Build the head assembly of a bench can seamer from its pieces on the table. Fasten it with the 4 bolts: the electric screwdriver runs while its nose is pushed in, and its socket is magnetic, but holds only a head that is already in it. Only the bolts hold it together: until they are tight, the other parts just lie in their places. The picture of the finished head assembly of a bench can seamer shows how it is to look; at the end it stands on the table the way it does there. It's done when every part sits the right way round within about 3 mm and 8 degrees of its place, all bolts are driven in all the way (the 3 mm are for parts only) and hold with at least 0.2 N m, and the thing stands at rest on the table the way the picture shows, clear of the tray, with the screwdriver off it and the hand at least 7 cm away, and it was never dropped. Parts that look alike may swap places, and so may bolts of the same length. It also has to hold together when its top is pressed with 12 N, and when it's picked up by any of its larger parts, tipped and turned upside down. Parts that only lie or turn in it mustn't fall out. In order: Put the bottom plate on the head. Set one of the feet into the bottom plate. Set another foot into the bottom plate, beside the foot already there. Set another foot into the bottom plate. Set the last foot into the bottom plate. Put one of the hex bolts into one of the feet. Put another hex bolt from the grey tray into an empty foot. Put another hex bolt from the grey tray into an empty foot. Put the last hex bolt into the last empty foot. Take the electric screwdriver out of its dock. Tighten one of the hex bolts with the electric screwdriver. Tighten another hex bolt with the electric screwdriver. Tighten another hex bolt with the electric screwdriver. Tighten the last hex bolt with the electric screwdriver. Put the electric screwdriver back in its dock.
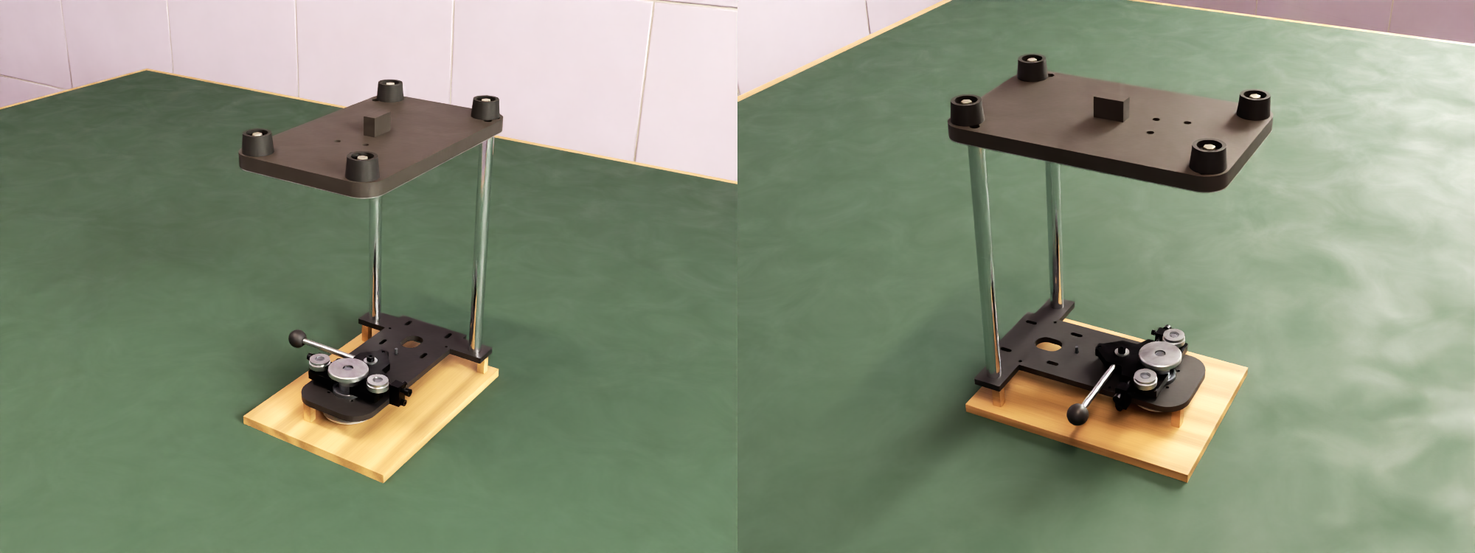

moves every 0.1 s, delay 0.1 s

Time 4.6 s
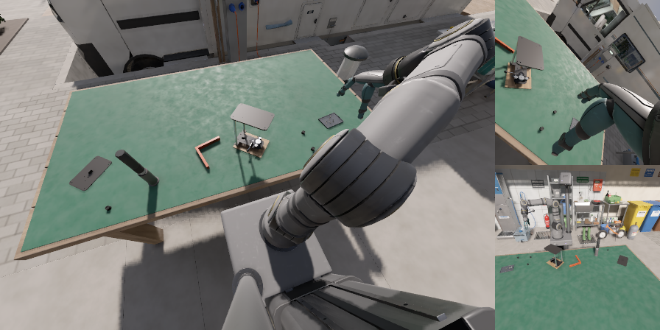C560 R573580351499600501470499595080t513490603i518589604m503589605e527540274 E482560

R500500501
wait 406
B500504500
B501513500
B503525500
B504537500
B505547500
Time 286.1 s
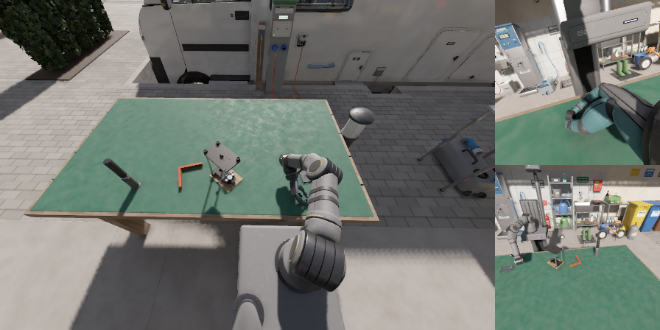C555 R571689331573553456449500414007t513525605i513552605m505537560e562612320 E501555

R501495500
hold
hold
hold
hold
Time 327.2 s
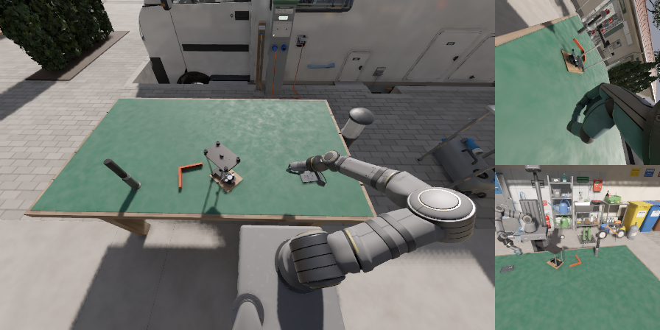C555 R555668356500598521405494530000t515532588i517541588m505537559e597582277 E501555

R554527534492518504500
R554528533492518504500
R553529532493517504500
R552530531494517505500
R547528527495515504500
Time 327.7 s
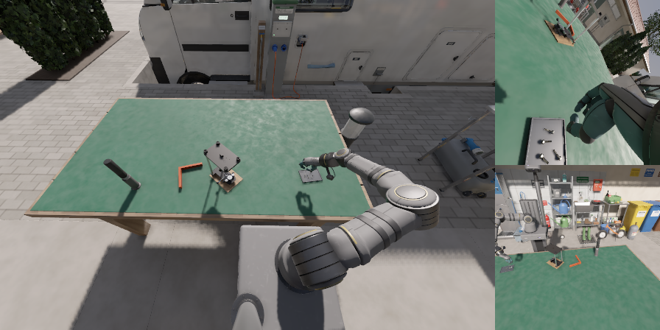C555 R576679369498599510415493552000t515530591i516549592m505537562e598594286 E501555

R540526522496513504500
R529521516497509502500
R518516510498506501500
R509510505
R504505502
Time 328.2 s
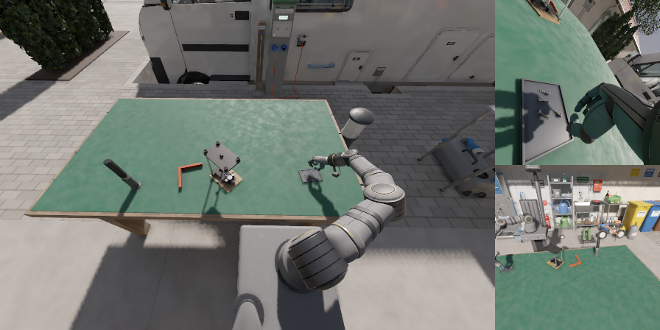C555 R591689377494600505424492565000t515530591i516549592m505537562e594608294 E501555

hold
hold
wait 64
R499500500
R498501499
R496503497500501500500
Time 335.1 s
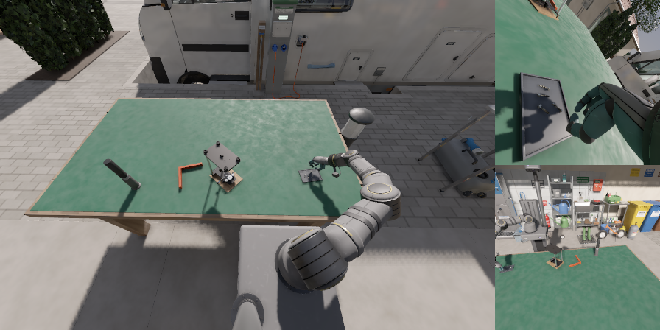C555 R592690378494600505425493566000t515530591i516549592m505537562e594609295 E501555

R494505494
R492507492500502501500
R491508491
R491509491
R494508493500501500500
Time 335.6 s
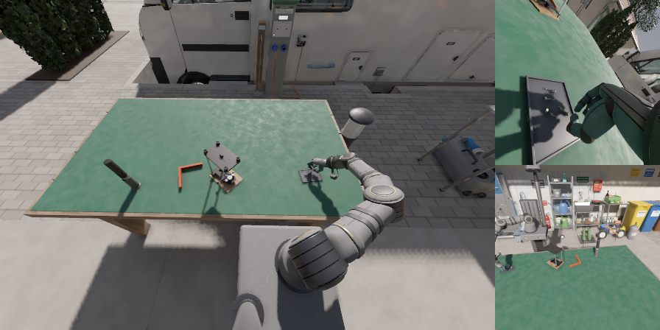C555 R589692376494600505426492567000t515530591i516549592m505537562e595608293 E501555

R496507496
R498505498
hold
hold
hold
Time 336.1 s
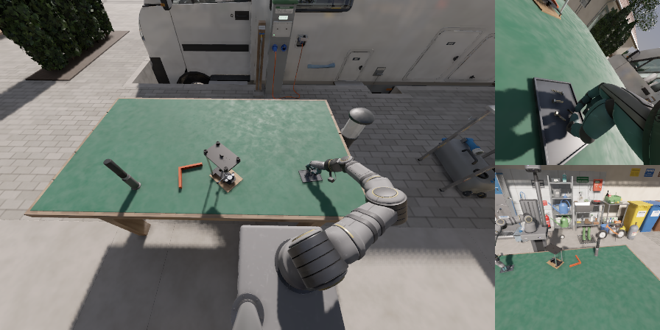C555 R588695374494600505427492568000t515530591i516549592m505537562e596609292 E501555

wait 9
R500501500
hold
R500502500
hold
Rt500505500i500495500
R500502501t500506500
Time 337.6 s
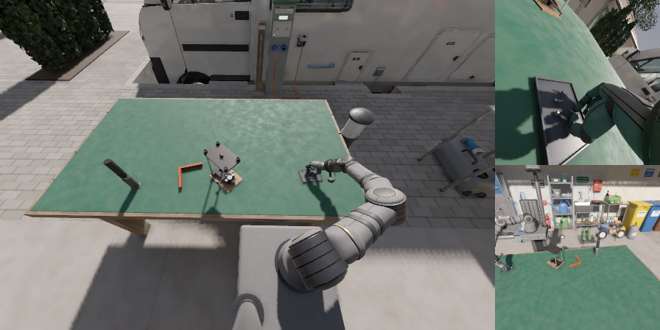C555 R588695374494600505427492568000t515530591i516549592m505537562e596609292 E501555

Ri501495500
Rt500502500i500498500
R500502500t500501499i500498499m500500499
Rm500500498
R500501500m500500497
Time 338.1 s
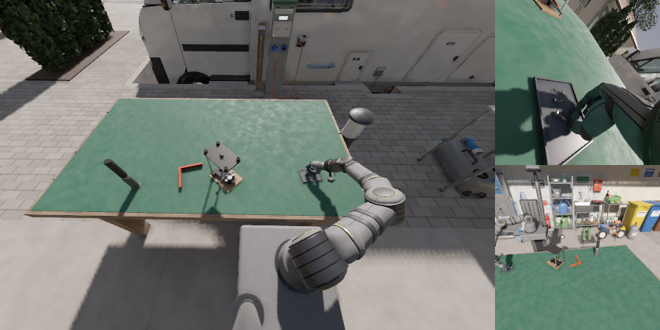C555 R588695374494600505427492568000t515534591i516545592m505537562e596609292 E501555

hold
Rm500500497
hold
R500501500
hold
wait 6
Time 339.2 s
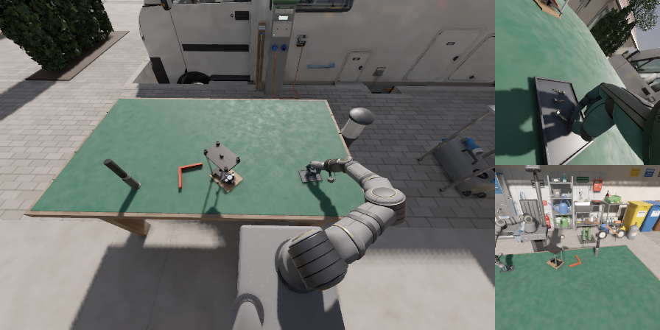C555 R588695374494600505427492568000t515534590i516545592m506537557e596609292 E501555

hold
hold
hold
Re496493506
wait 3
R500499500
R500498500
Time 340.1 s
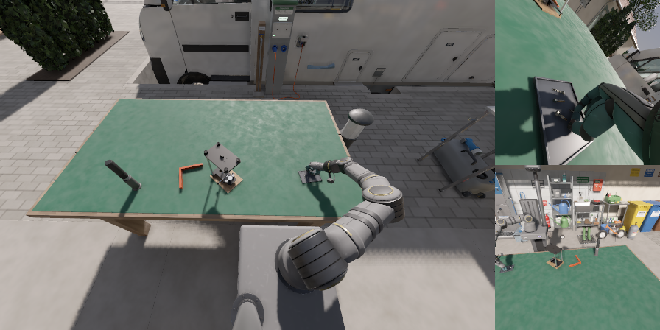C555 R586701375494600505428492569000t515534590i516545592m506537557e592613295 E501555

R500497500
R500495500
R500494500
R500492500t501502499
R500492500
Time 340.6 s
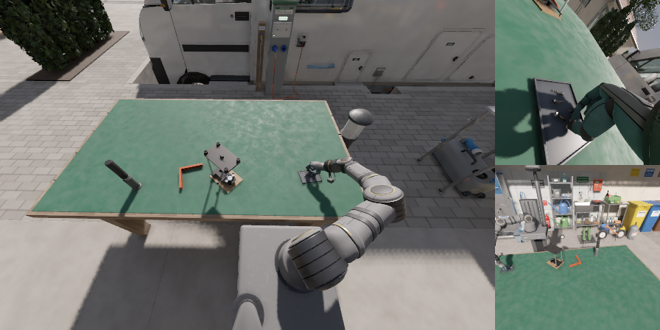C555 R586699375494600505428492569000t515534590i516544592m506537557e592612294 E501555

R500493500
R499495500
hold
hold
hold
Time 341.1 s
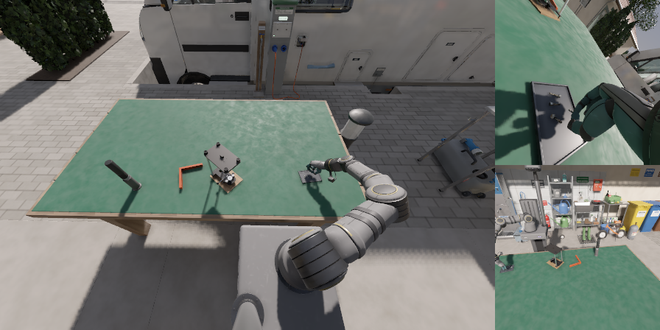C555 R586697375494600505428492569000t515534590i516544592m506537557e593610294 E501555

hold
hold
hold
hold
hold
hold
Ri500498499
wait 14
Rt500502499
hold
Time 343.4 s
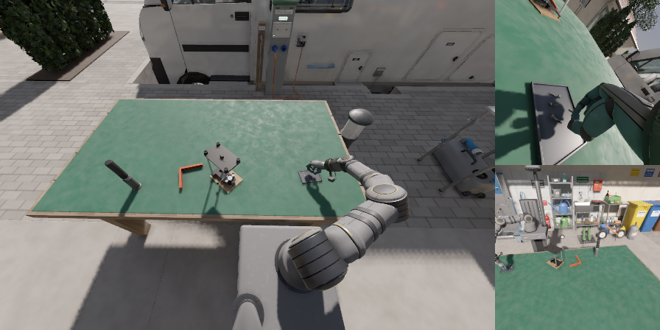C555 R586697375494600505428492569000t515534590i516544592m506537557e593610294 E501555

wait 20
R500499500
R500498501t500501500
R498496501500499499500
R494492501501498499500m500500501
R488489500502496498500
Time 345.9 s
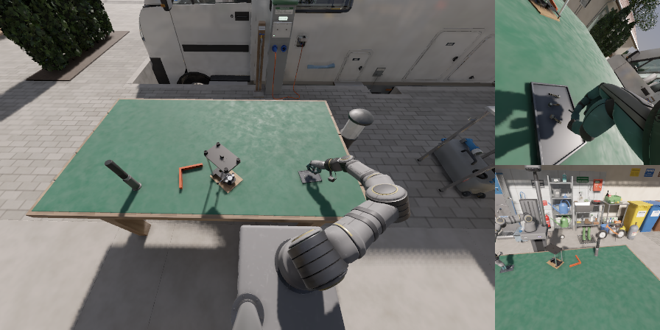C555 R586697375494600505428492569000t515534590i516544592m506537557e592609294 E501555

R480485501503493496500i500499499
R473482502504490495500
R464479504505486494500
R457476504507484493500m500500501
R453475504508482492500
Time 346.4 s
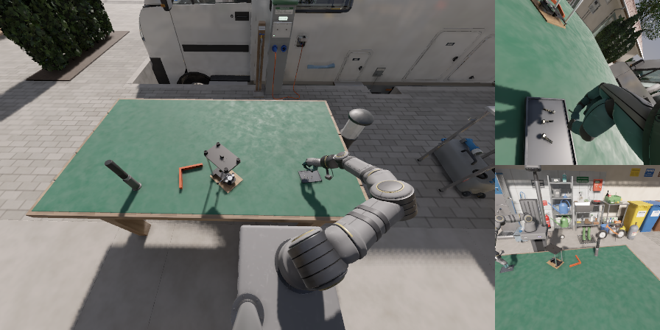C555 R578691376499600509421494561000t515534590i516545592m506537558e592603293 E501555

R451475503509481492500
R450475503509480493500
R450476502510480493500
R451475502511480494500
R451475501511480494500
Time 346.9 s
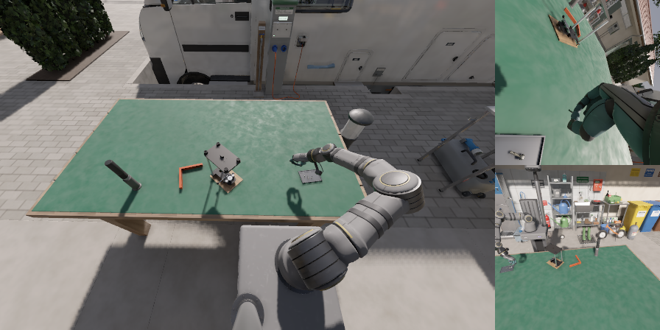C555 R560681378506598521408497539000t515534590i516545592m506537559e589594295 E501555

R451475501511480495500
R450476501511480495500
R450477502512480496500
R450476502512479497500
R450477502512479498500
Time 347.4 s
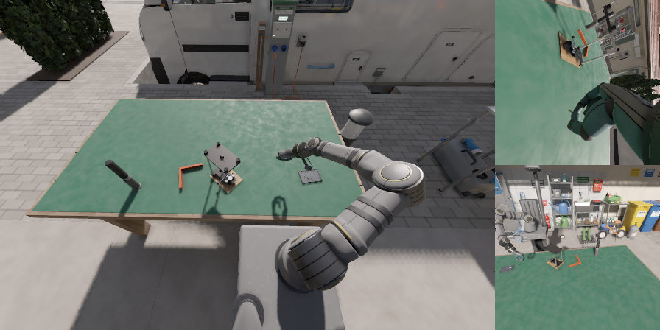C555 R541672379505593537401500513000t515534590i516545592m506537559e586588297 E501555

R451477502512479498500
R451477502512479499500
R451476502513479500500
R452476503513479500500
R452476503513479501500
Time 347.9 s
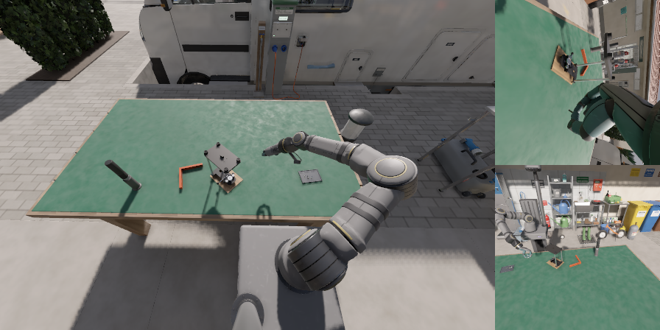C555 R521663381495585552401503485000t515534590i516545592m506537559e582587300 E501555

R453476503512479502500
R453476503512479502500
R453476504512479503500
R453476505513479504500
R454477505512479505500
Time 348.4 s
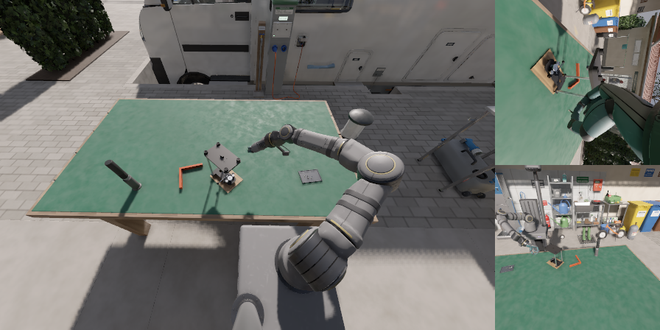C555 R502653382477576561409506459000t515534590i516545592m506537559e579590306 E501555

R454476505512479505500
R453477505512479505500
R453478505511479506500
R453482505511479507500
R453487505510479507500
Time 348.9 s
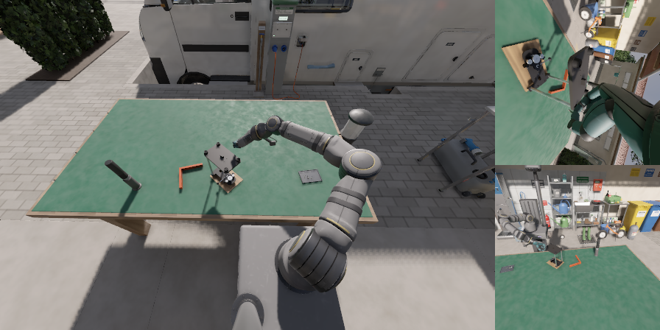C555 R483644384455563563424510436000t515534590i516545592m506537559e572597314 E501555

R454494505510480507500
R458500505509482507500
R465506504507485507500
R472508503505488506500
R480509502504491504500
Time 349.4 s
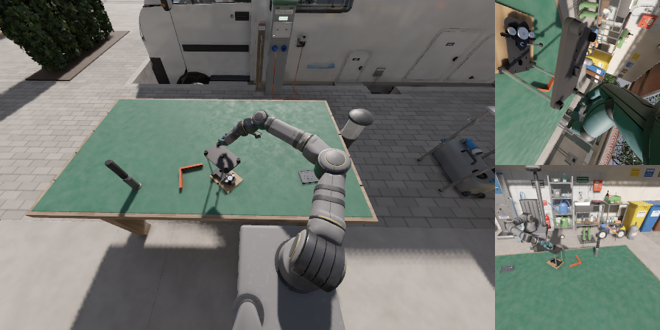C555 R473640386434551555442513419000t515534590i516545592m506537559e568605322 E501555

R486509501503494503500
R492507500
hold
R499502500
hold
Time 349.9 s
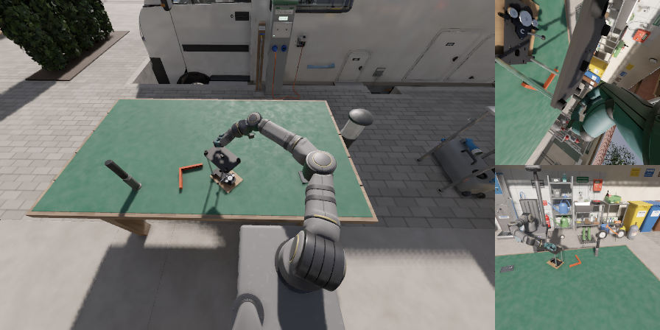C555 R467643387427546551449513415000t515534590i516545592m506537559e562610324 E501555

hold
hold
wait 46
Rt499501499
hold
hold
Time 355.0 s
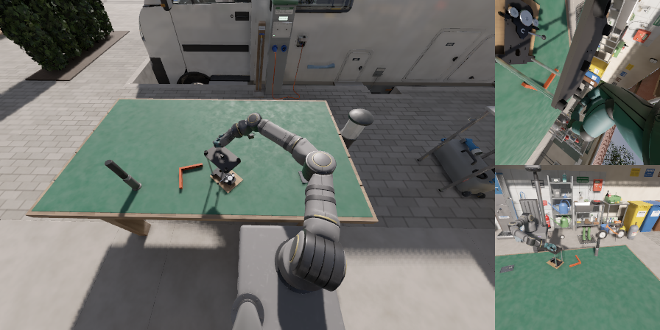C555 R467644387427546551449514415000t515534590i516545592m506537559e561610324 E501555

hold
hold
hold
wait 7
Rt501501500
hold
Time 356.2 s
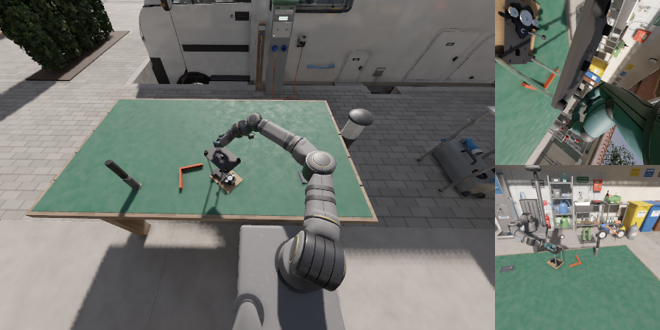C555 R467644387427546551449514415000t514534590i516545592m506537559e561610324 E501555

hold
R501500499
R501502499
R501504499
R501505500
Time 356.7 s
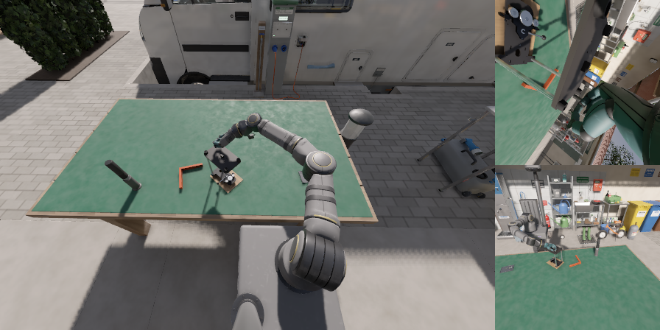C555 R467644386427546551449514415000t515534590i516545592m506537559e562610324 E501555

R500505500t500501499i500499500
R499504500
R498503499
R497501499
R497500499
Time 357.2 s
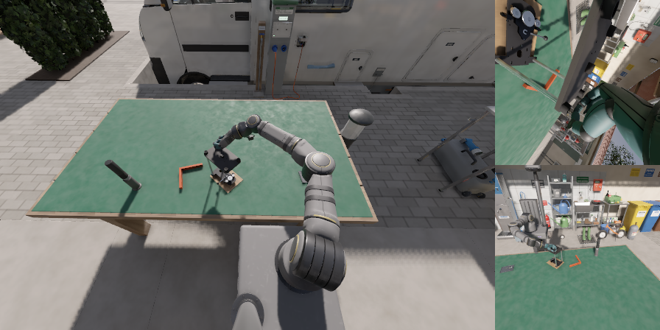C555 R466646386427546551449514415000t515534590i516545592m506537559e561611324 E501555

R498500500
hold
R501500500
R503499500
R505499500
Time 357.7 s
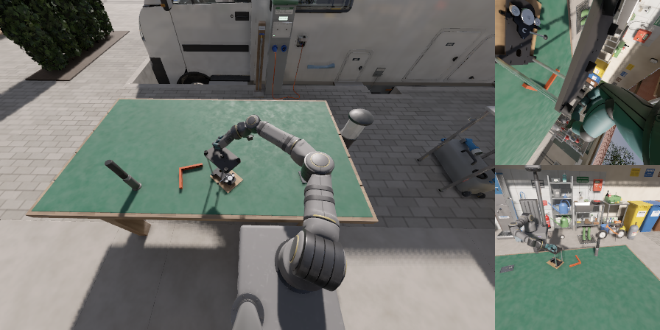C555 R466646386427546551449514415000t515534590i516545592m506537559e561611324 E501555

R505499500
R504500500
R502501500
hold
R500501500
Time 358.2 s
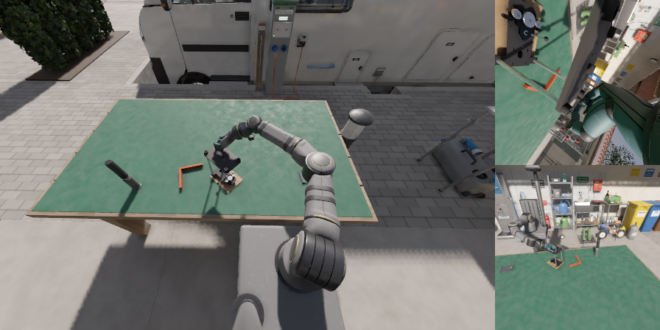C555 R467646386427546551449514415000t515534590i516545592m506537559e562611324 E501555

R499500500i500498499
R499500500
R498500500
Rt500501500
R499501500
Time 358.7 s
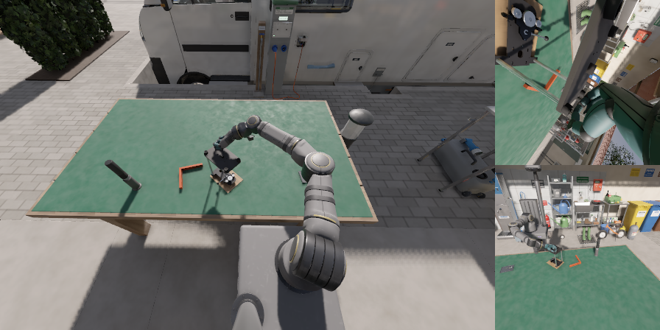C555 R466647386427546551449514415000t515534590i516544592m506537559e561612324 E501555

hold
hold
R501501499
R502500499500499501500
R502500500500499503500
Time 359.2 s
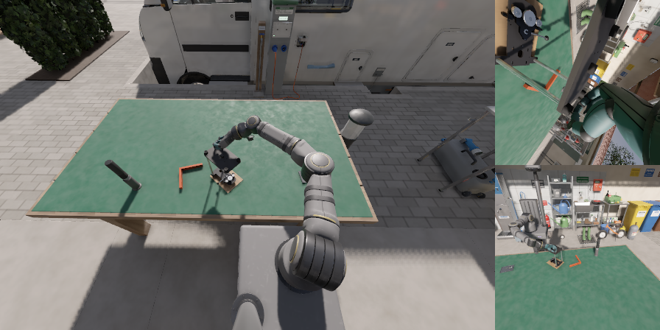C555 R466647386427546551449514415000t515533591i516544592m506537559e561612324 E501555

R503500500500499505500
R503500501499500507500
R503500501499500508500
R502499501499500508500
R502499500500500508500
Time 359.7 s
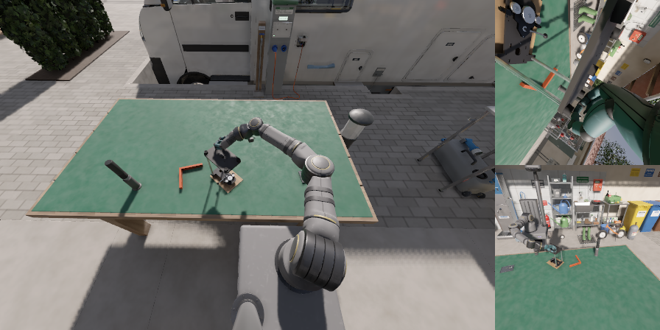C555 R467647387424541550449509415000t515533591i516544592m506537559e562615324 E501555

R502499500500500508500
R502499500500501507500
R502500500
R502500500500500503500i500499499
hold
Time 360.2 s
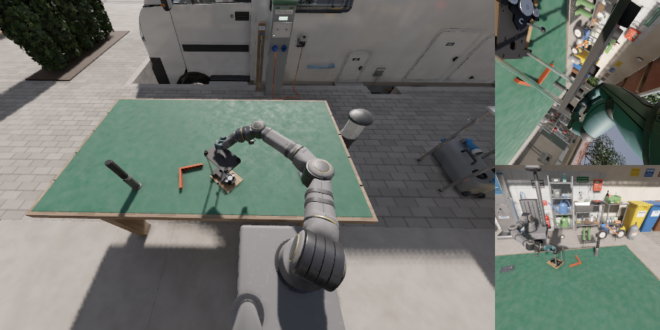C555 R467647387421534551448504415000t515533591i516544592m506537559e563619323 E501555

hold
hold
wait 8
Rt501501499
hold
hold
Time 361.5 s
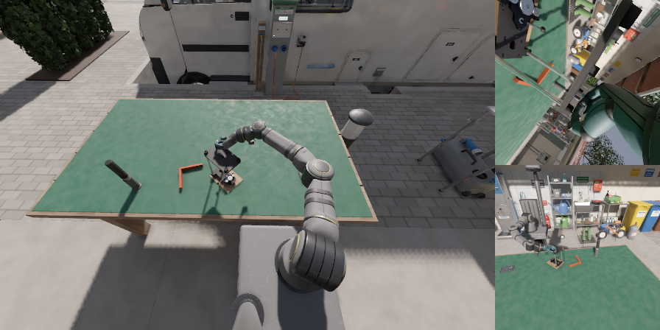C555 R467647387420533550448504415000t515534591i516544592m506537559e563620323 E501555

hold
hold
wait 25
Rt500501499
hold
hold
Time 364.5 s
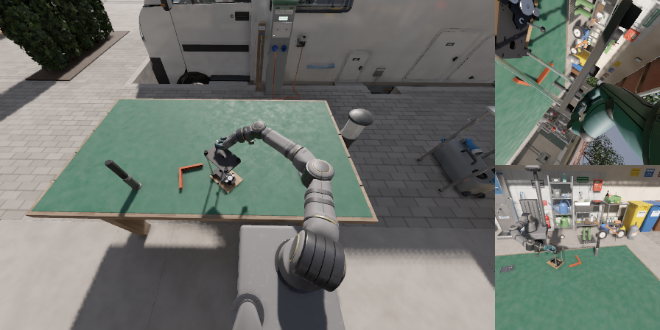C555 R467647387420533550448504415000t515533590i516544592m506537559e563620323 E501555

hold
hold
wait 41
Rt499501500
hold
hold
